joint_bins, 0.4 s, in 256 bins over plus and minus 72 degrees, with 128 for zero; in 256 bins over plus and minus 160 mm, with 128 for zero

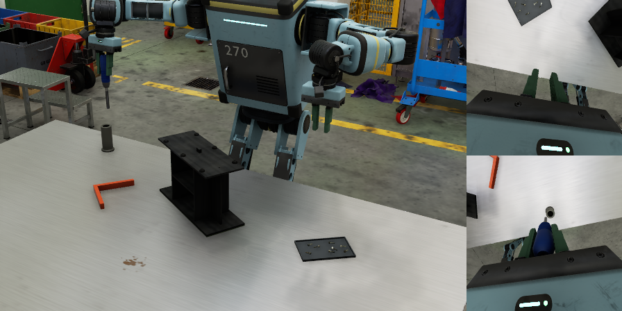R joints 96 79 -69 118 89 -95 39, 410 -405 307, 14 0 -99, 0 -100 0, 29. L joints 114 69 -92 98 93 -95 29, 462 431 296, -1 0 -100, 1 -100 0, 24. Torso joints 478. Base. Camera 1991 1031 966, -78 -45 -42, -50 86 1

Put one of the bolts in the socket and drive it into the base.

135 106 133 131 132 114 153 1 128 128 128 128 128 128 128 55 128 128 128 128
